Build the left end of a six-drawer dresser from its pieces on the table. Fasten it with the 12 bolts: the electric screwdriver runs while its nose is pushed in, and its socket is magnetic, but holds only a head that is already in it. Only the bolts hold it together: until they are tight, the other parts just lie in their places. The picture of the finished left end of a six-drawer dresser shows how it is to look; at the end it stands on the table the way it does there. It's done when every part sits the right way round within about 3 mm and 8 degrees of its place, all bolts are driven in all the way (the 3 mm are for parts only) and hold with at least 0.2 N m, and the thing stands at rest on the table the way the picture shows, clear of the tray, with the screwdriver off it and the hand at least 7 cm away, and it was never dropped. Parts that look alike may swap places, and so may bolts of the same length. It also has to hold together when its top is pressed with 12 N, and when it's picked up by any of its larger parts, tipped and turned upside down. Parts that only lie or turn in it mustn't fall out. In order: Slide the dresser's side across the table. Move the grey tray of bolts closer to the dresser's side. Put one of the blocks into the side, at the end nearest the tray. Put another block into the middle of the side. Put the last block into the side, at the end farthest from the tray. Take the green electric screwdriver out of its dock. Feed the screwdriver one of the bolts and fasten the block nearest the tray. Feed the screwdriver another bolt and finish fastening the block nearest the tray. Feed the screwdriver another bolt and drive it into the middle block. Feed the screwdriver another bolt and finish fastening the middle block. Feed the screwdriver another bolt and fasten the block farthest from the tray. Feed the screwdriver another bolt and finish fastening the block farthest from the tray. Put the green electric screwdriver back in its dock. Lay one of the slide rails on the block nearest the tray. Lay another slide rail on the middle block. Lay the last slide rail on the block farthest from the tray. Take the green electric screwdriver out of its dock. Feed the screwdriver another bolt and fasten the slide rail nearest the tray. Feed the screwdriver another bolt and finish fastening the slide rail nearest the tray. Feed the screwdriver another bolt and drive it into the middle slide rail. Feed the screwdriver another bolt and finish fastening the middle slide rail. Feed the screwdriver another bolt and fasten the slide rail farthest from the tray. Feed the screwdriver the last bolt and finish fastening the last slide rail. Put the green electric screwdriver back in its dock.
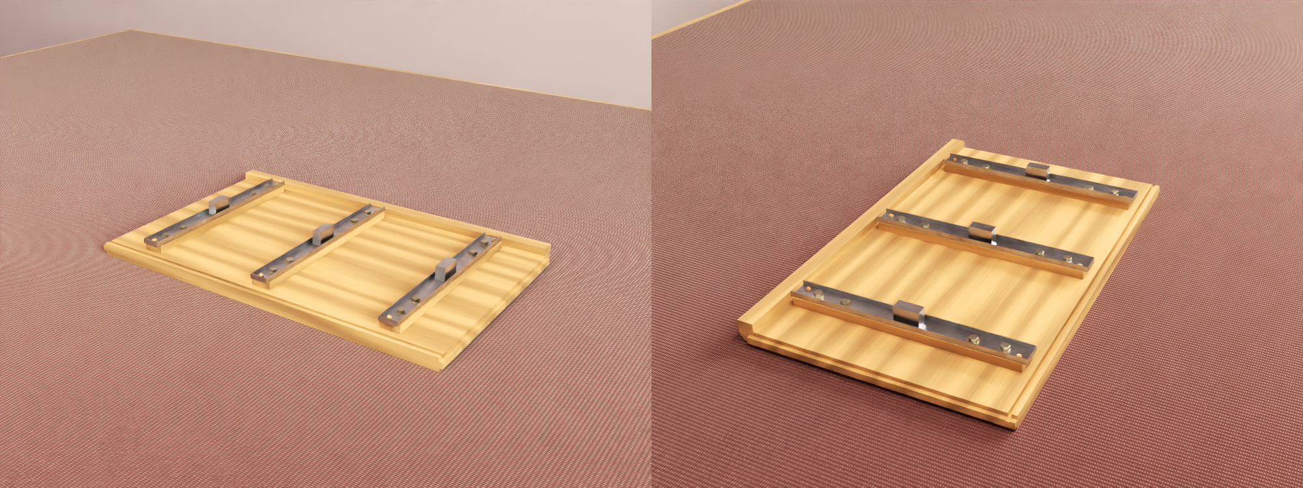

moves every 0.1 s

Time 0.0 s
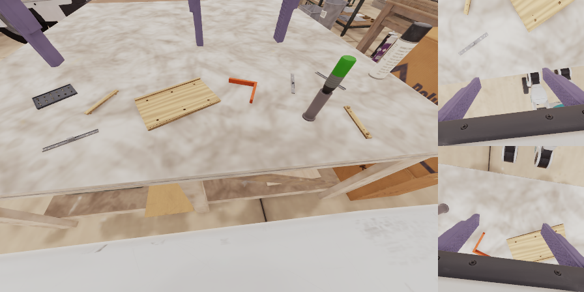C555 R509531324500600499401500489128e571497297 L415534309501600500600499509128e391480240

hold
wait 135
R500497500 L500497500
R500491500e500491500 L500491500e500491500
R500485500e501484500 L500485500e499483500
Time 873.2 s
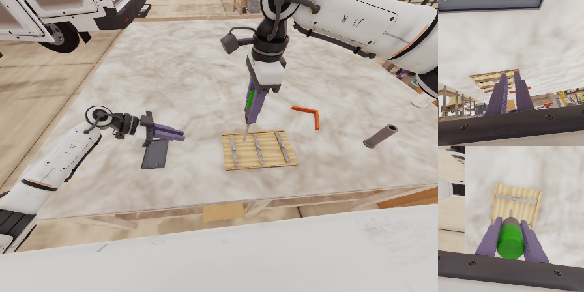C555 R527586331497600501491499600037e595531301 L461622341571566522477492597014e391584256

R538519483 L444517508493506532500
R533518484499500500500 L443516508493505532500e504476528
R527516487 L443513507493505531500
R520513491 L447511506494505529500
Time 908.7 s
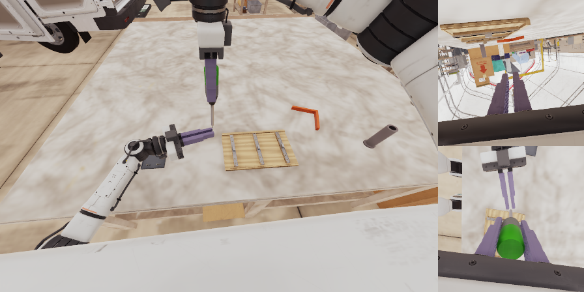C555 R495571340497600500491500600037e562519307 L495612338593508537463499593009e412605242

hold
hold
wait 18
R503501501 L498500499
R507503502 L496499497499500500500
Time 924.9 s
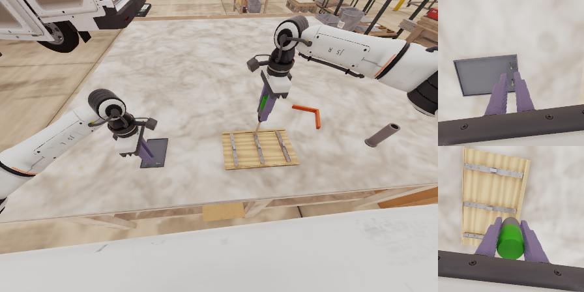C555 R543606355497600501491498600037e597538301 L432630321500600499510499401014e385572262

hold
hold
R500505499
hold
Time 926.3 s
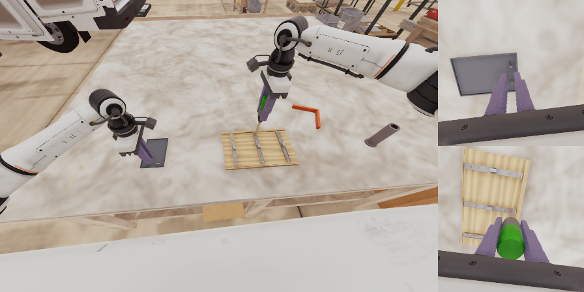C555 R543606355497600501491498600037e596538301 L430632321501600495512495401014e386572262

L489514498493497499500
L492513499495497499500
L496511500
L498508500499500500500
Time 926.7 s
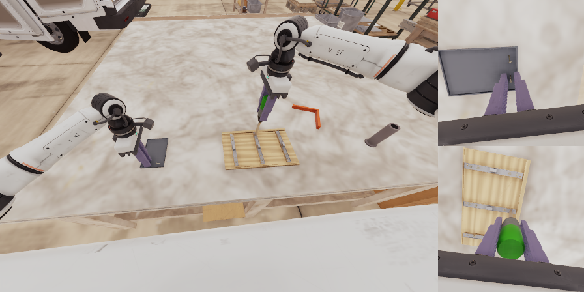C555 R543606355497600501491498600037e597538301 L427638320503599488516487402014e387573263

L499505500
L500503501
L501502501
hold
hold
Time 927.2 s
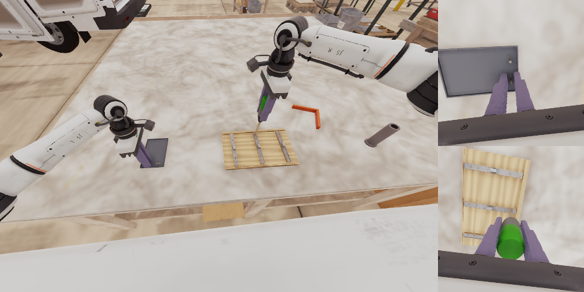C555 R543606355497600501491498600037e596538301 L426639321502599487516487402014e387574263

L501502501500500500497
R501506499
hold
R500505499 L500502501501500500497
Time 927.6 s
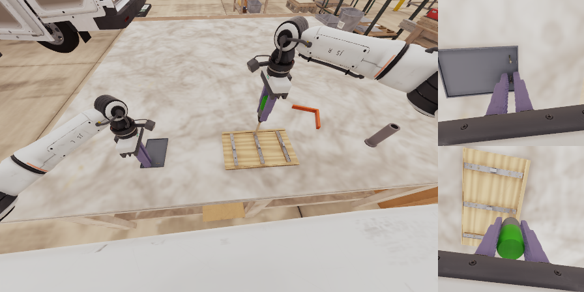C555 R543606355497600501491498600037e597539301 L427639321502599487516487402008e387574263

hold
L500502501500500499497
hold
hold
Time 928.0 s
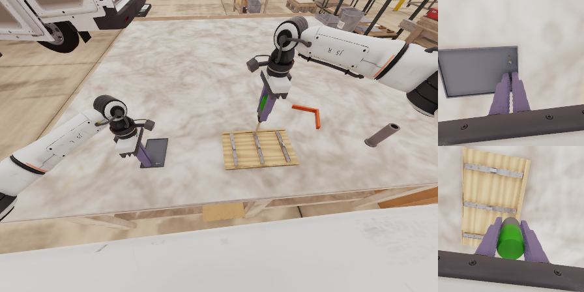C555 R543606355497600501491498600037e596539301 L427639321503599487516486402006e387574263

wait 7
L500500501
L500498501
L500497502
L500497503
L499500504
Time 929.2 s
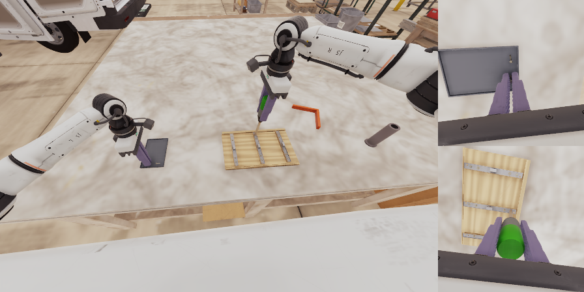C555 R543606355497600501491498600037e596538301 L427638321503599487516487402006e387573263

L499502504
R501506499 L500503503
L501503501
R501505499
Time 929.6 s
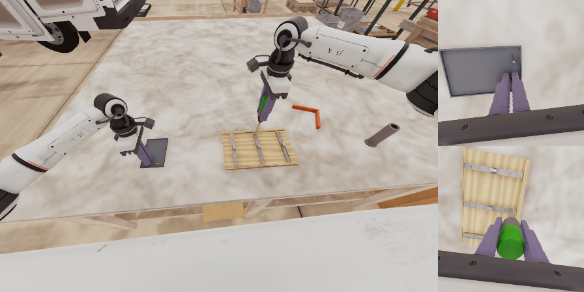C555 R543606355497600501491499600037e597539301 L426639322503599487516487402006e388573264

L500501500500500500505
hold
hold
hold
hold
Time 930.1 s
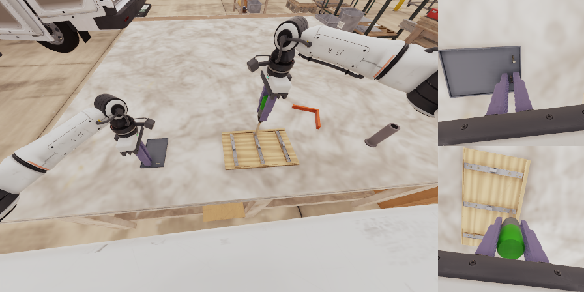C555 R543606355497600501491498600037e597539301 L426639322503599487516487402011e388573264

hold
hold
L501501501502500501500
L502501501505500502500
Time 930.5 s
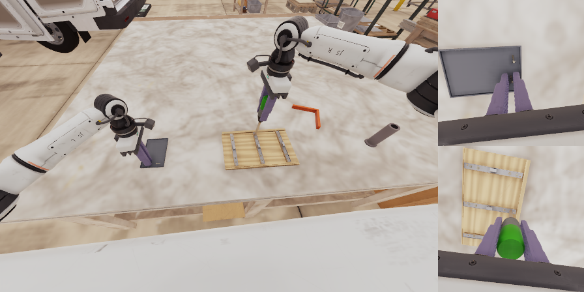C555 R543606355497600501491499600037e597539301 L426639322502599488516488402011e388573263

L504502501507500502500
L505502501507500501500
L504502501505500501500
L502502501
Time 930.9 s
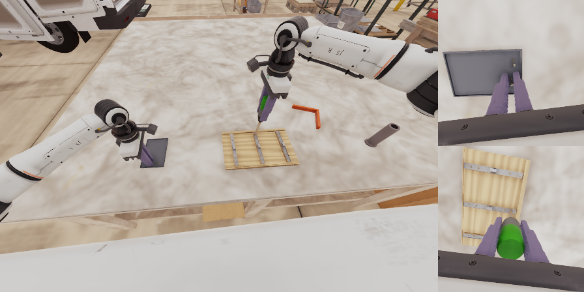C555 R543606355497600501491498600037e597539301 L428640323500600498516498401011e386574260

L502502501501500500500
L502502500500500499489
R500506499
L501502500
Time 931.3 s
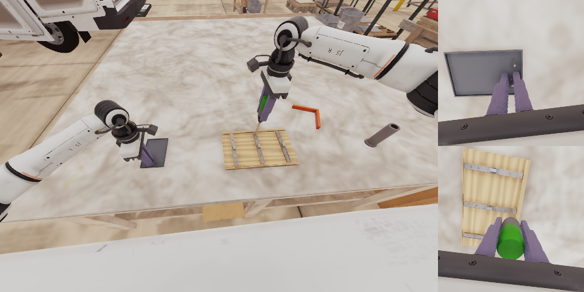C555 R543606355497600501491498600037e596539301 L428640323500600499516499401008e386574260

L501502500500500500500
hold
hold
hold
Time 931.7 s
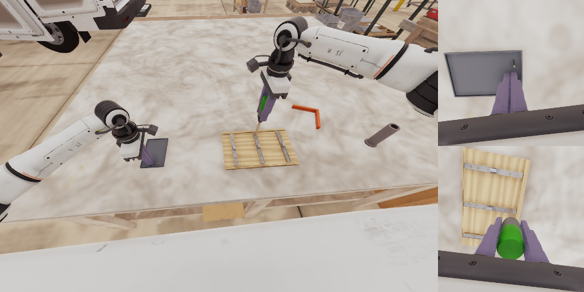C555 R543606355497600501491498600037e596539301 L428640323500600499516499401001e385574260

hold
hold
hold
hold
R501505499
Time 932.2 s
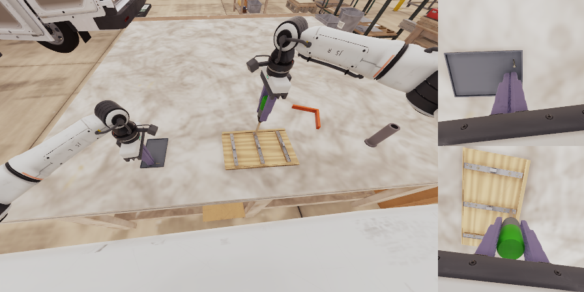C555 R543606355497600501491498600037e596539301 L428640323500600499516499401002e385574260

hold
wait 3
R500505499
R500500499
R501495499
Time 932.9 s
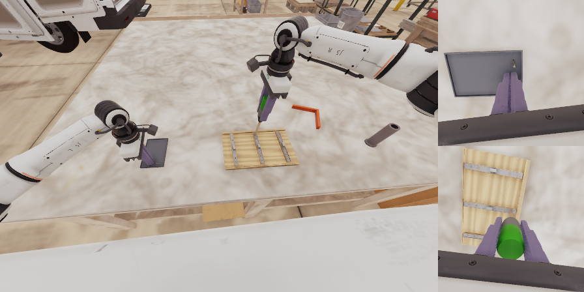C555 R543605355497600501491498600037e596538301 L428640323500600499516499401002e385574260

R501496499
hold
hold
hold
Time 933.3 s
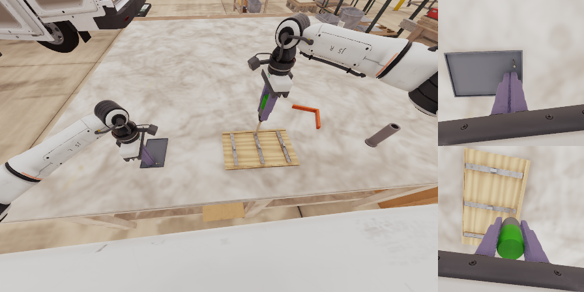C555 R543605354497600501491499600037e597538300 L428640322500600499516499401002e385574260

hold
hold
hold
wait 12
R500498495504500500500
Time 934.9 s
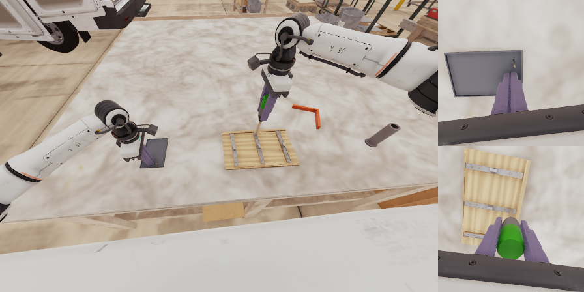C555 R543605354497600501491499600037e597538300 L428640322500600499516499401002e385574260

R501499488511500501500
R503500482515500501500
R503500480516501501500
R502502480515501501500 L500500500
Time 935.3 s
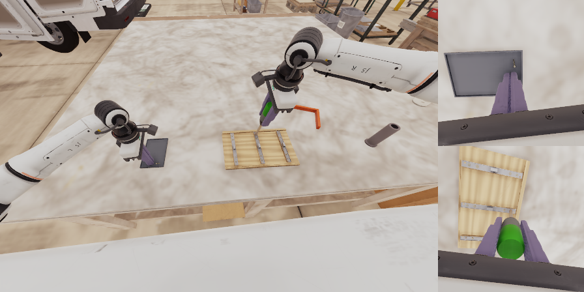C555 R544605348496597524492476597037e609539292 L428640322500600499516499401002e385574260

R502504481515500501500 L500497500
R501501485511499501500 L502492500500502499500
R500494491 L506487500500506498500
R496486494 L512486500500512495500
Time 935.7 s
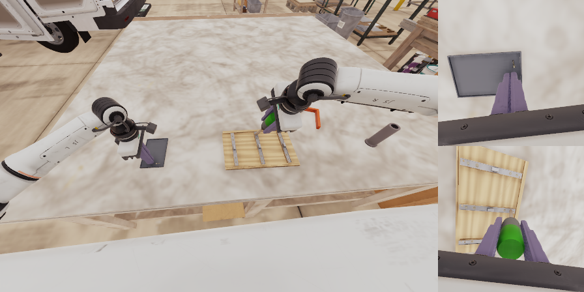C555 R544606342494592540492460591037e616540286 L430636322501600499512499401002e385573260

R492479496497500500500 L521486499501519491500
R486476497495500500500 L528487498502526488500
R476473501493500499500 L535489498504533485500
R468471504492500499500 L539491499506536483500
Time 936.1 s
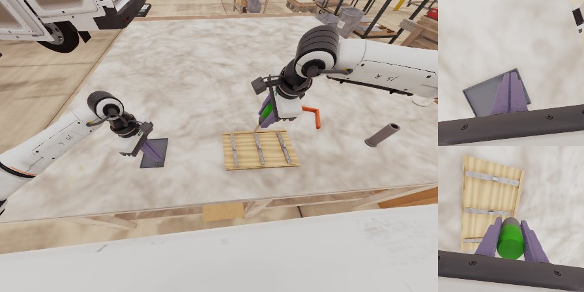C555 R538596341494594533492467594037e610536292 L442631322518598498473504404002e385573261

R462470505491500499500e460481527 L540491499509537482500
R459471503491500499500 L540490499512537480500
R458474501491500499500 L540490499516536480500
R458476499491500500500 L540489499519535480500
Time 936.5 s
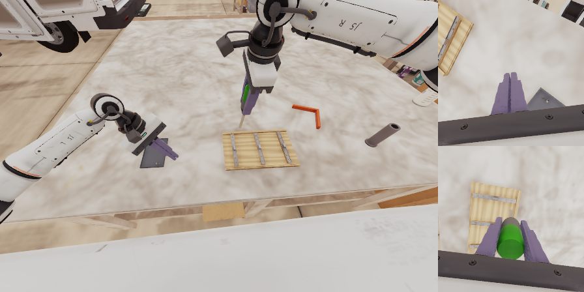C555 R520583342496598518491482598037e590528303 L461626321545589497431533436002e387575260

R458476497491500500500 L539488501522533480500
R459477496492500500500 L537487503525531480500
R462479495493500500500 L534487505527528480500
R469484495495500500500 L530487507529524481500
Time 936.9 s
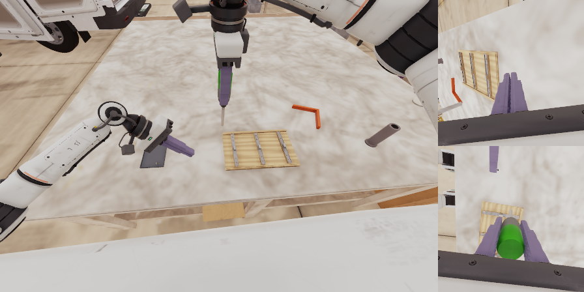C555 R502574340497600504492496600037e570523307 L478620322569572500428569491002e389581258

R479489497497500500500 L527486508532521482500
R488494499498500500500 L523486509534518484500
R496497500 L520486511535515485500
L517487512536512486500
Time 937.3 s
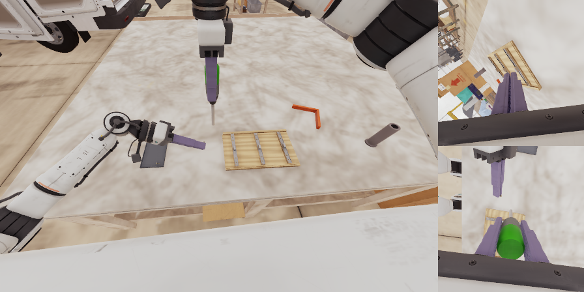C555 R496571339497600500491500600037e562521308 L488613325586550509452574547002e394589254

L513490514538509488500
L508493516539505490500
L503497517541501492500
L501500518540498494500
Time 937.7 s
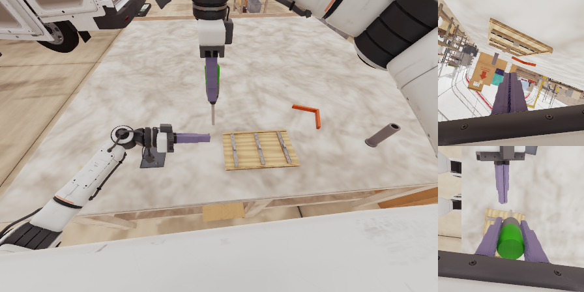C555 R496571339497600500491499600037e562521308 L492610331594525524468539586002e401598247

L501502517535496496500
L502501515528496498500
L503500511519497499500
L503499507510498500500
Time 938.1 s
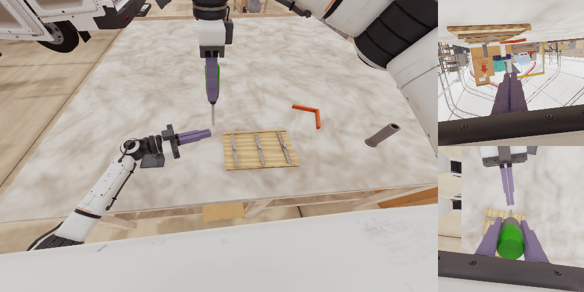C555 R496571339497600500492499600037e562521308 L493611338593508536464502593002e410605242

L503498504
L503498501501499500500
L502498500
hold
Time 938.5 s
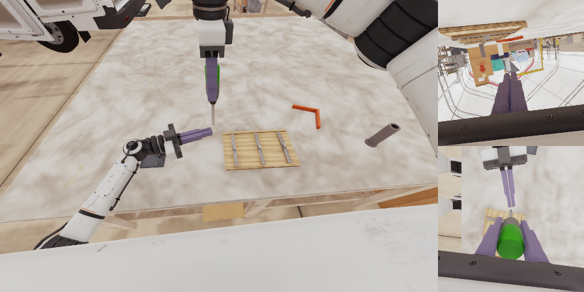C555 R496571339497600500492499600037e562521308 L494611339592506538462498593002e411605242

hold
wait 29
L500500500500500500509
L502498500
L504495499e503501500
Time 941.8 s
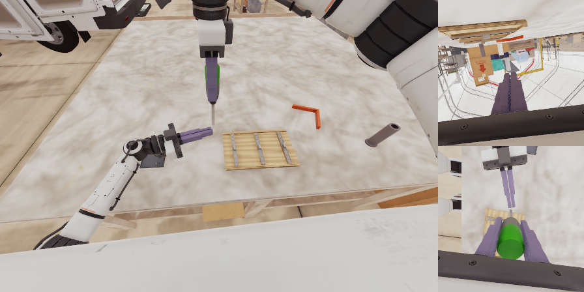C555 R496571339497600500491499600037e562521308 L494610339592506538462499593002e411605242

L505492499
L505491499
L504491499
L502493500
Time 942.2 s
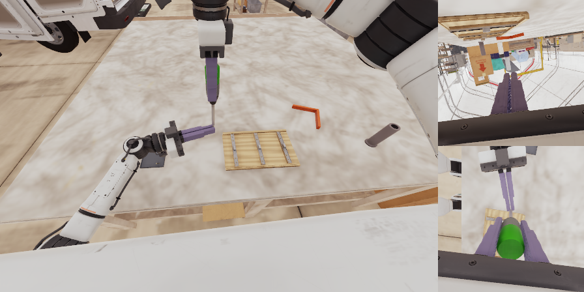C555 R496571339497600500491499600037e562521308 L496606338592507538462499593002e412605243

L501493500
L500494500
L500493500
L500491500
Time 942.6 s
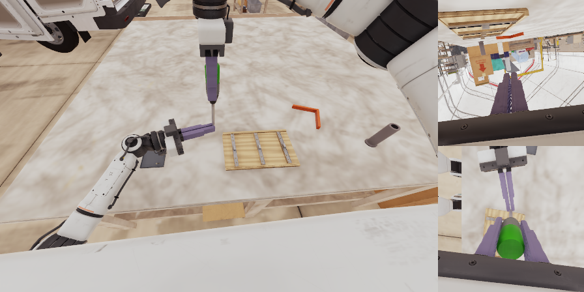C555 R496570339497600500492499600037e562521308 L496604338592507538462499593003e411605243

L500492500501500499509
L500492500
hold
hold
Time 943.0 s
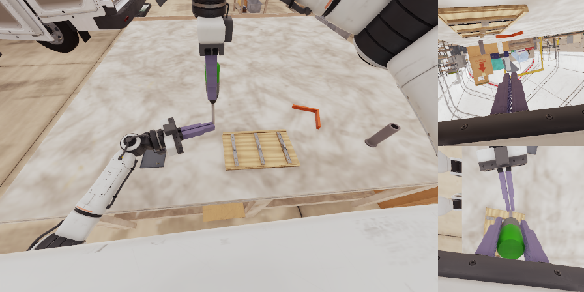C555 R496570339497600500491499600037e562520308 L496603338592507538462498593003e410604243

hold
L501497500500500499500
hold
hold
